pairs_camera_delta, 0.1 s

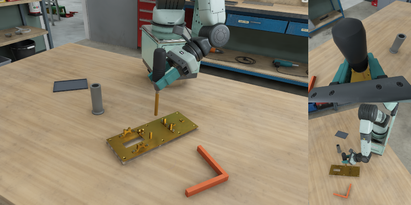R 8 -67 685, -78 62 -5, -46 -52 72, 41. Camera 506, 4 -85 -53

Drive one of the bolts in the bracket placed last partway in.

position x=+17 y=-6 z=+19 rotation rx=-1.0 ry=+1.6 rz=+0.9 grip=-40
